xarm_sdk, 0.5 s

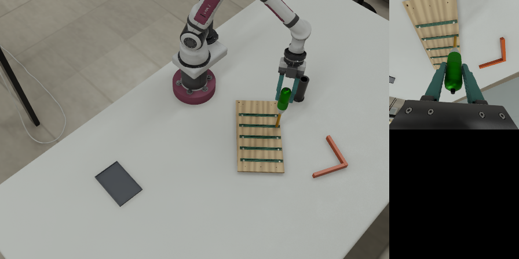R 354 79 189, 19 -30 -94, 86 52 1, 35. Camera 769 -769 1345, -39 39 -83, 71 71 0
arm.set_servo_cartesian([353.6, 78.6, 189.5, 179.6, 20.4, 120.9])
arm.set_gripper_position(376)

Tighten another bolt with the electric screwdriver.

arm.set_servo_cartesian([353.6, 78.5, 186.8, 179.5, 20.3, 120.9])
arm.set_gripper_position(0)
